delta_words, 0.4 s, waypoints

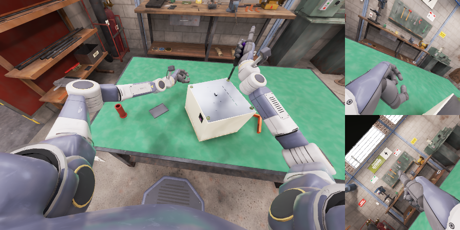R 277 237 583, -60 -13 79, 80 -18 58, 0, tips 65 95 80, 22 35 63, 6 31 58, -11 28 52, -28 41 70. L 105 448 598, 91 38 15, 12 8 -99, 6, tips 18 -32 106, 18 -62 108, 6 -43 74, -10 -40 66, -21 -39 59. Base. Camera 1382, 0 82 58, 100 0 0

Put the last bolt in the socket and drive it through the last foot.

R right 1 up 2 away 1 tipaway 0t499500500i500501498m500502500r500501499l500500499 L right 0 open 1t499500500i500500500m500500500r500499500l500500500 B500500500
